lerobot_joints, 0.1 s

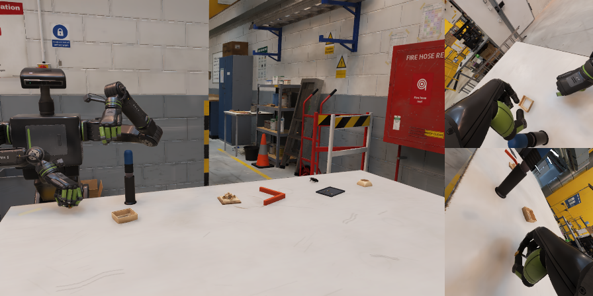R joints 80 12 -84 90 55 -55 20, 519 111 18, 23 -1 -97, 48 87 10, 0, tips 18 38 106, 19 57 107, 6 45 64, -10 42 57, -22 41 52. L joints 86 49 -43 99 74 -101 26, 508 256 242, 0 0 -100, -97 26 0, 5, tips 18 -32 106, 18 -62 108, 7 -44 74, -10 -40 66, -21 -39 60. Torso joints 242. Base. Camera 1763 234 468, -92 35 -19, 35 94 1
{"right_j1.pos": 79.9, "right_j2.pos": 12.3, "right_j3.pos": -84.3, "right_j4.pos": 90.0, "right_j5.pos": 55.3, "right_j6.pos": -55.5, "right_j7.pos": 19.7, "right_grip.pos": 0, "right_thumb_x.pos": 17.7, "right_thumb_y.pos": 37.7, "right_thumb_z.pos": 105.7, "right_index_x.pos": 18.6, "right_index_y.pos": 56.9, "right_index_z.pos": 107.0, "right_middle_x.pos": 6.2, "right_middle_y.pos": 44.8, "right_middle_z.pos": 63.5, "right_ring_x.pos": -9.7, "right_ring_y.pos": 42.2, "right_ring_z.pos": 56.5, "right_little_x.pos": -21.6, "right_little_y.pos": 41.4, "right_little_z.pos": 51.6, "left_j1.pos": 85.7, "left_j2.pos": 48.7, "left_j3.pos": -43.4, "left_j4.pos": 99.2, "left_j5.pos": 73.5, "left_j6.pos": -101.2, "left_j7.pos": 26.0, "left_grip.pos": 6, "left_thumb_x.pos": 17.7, "left_thumb_y.pos": -32.5, "left_thumb_z.pos": 106.0, "left_index_x.pos": 17.9, "left_index_y.pos": -61.9, "left_index_z.pos": 107.7, "left_middle_x.pos": 6.7, "left_middle_y.pos": -43.7, "left_middle_z.pos": 74.1, "left_ring_x.pos": -9.8, "left_ring_y.pos": -40.3, "left_ring_z.pos": 65.9, "left_little_x.pos": -21.5, "left_little_y.pos": -38.7, "left_little_z.pos": 59.6, "t1.pos": 241.8, "forward.pos": 0.0, "left.pos": 0.0, "turn_left.pos": 0.0}

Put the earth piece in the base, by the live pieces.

{"right_j1.pos": 80.7, "right_j2.pos": 12.0, "right_j3.pos": -87.1, "right_j4.pos": 95.5, "right_j5.pos": 45.6, "right_j6.pos": -58.5, "right_j7.pos": 23.5, "right_grip.pos": 0, "right_thumb_x.pos": 18.4, "right_thumb_y.pos": 40.5, "right_thumb_z.pos": 105.0, "right_index_x.pos": 19.6, "right_index_y.pos": 52.9, "right_index_z.pos": 106.0, "right_middle_x.pos": 6.2, "right_middle_y.pos": 44.8, "right_middle_z.pos": 63.5, "right_ring_x.pos": -9.8, "right_ring_y.pos": 42.3, "right_ring_z.pos": 56.2, "right_little_x.pos": -21.0, "right_little_y.pos": 40.6, "right_little_z.pos": 52.4, "left_j1.pos": 85.7, "left_j2.pos": 48.7, "left_j3.pos": -43.4, "left_j4.pos": 99.3, "left_j5.pos": 73.5, "left_j6.pos": -101.2, "left_j7.pos": 26.0, "left_grip.pos": 6, "left_thumb_x.pos": 17.8, "left_thumb_y.pos": -32.3, "left_thumb_z.pos": 106.0, "left_index_x.pos": 17.6, "left_index_y.pos": -61.9, "left_index_z.pos": 107.6, "left_middle_x.pos": 6.7, "left_middle_y.pos": -43.7, "left_middle_z.pos": 74.2, "left_ring_x.pos": -9.8, "left_ring_y.pos": -39.7, "left_ring_z.pos": 66.1, "left_little_x.pos": -20.9, "left_little_y.pos": -39.4, "left_little_z.pos": 60.1, "t1.pos": 241.6, "forward.pos": 0.0, "left.pos": -0.1, "turn_left.pos": 0.0}
